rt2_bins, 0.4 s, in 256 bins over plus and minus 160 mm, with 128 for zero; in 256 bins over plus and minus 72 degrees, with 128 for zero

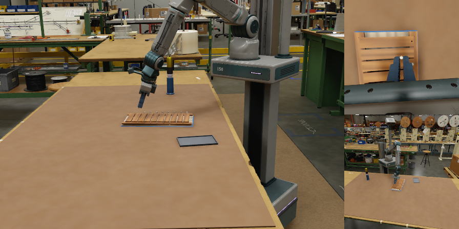R 569 -239 72, 9 -34 -94, -77 -61 15, 6. Base. Camera 1824 1027 547, -73 -62 -28, -65 76 -2

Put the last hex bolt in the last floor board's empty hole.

0 126 98 111 131 114 102 255 128 128 128
